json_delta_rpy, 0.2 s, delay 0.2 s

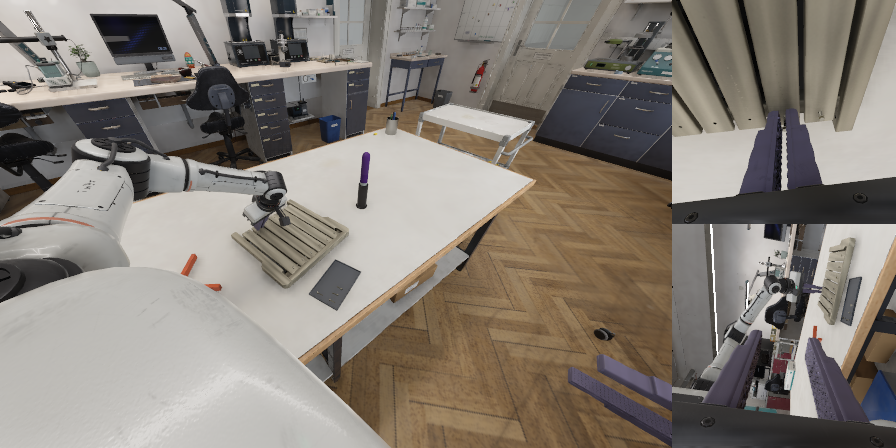R 433 -177 980, 0 100 0, 1 0 -100, 46. L 427 633 806, -1 54 -84, -100 -2 0, 6. Base. Head 38 42. Camera 135 52 1348, 58 46 -67, 62 -78 0

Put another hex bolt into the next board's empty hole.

{"left": {"position": {"x": 0.1, "y": 0.0, "z": -0.7}, "grip": 0.16}}
